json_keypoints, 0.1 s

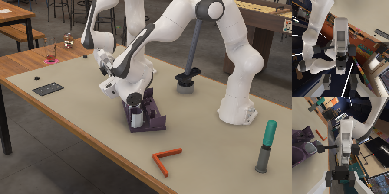R 444 -123 207, 42 91 -1, 46 -20 87, 30. L 470 -80 220, -42 -91 0, 78 -37 -50, 36. Camera 1479 1068 888, -65 -61 -46, -70 72 4
{"right": {"points": [393.5, -232.2, 208.7, 432.5, -118.4, 185.8, 455.1, -128.2, 228.8]}, "left": {"points": [521.2, 29.0, 220.2, 492.3, -90.0, 206.0, 448.2, -69.4, 234.4]}}

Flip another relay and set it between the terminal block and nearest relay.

{"right": {"points": [393.4, -232.3, 208.8, 433.8, -119.0, 188.4, 453.7, -127.7, 226.3]}, "left": {"points": [516.9, 23.2, 217.9, 488.5, -96.0, 204.4, 444.4, -75.4, 232.8]}}
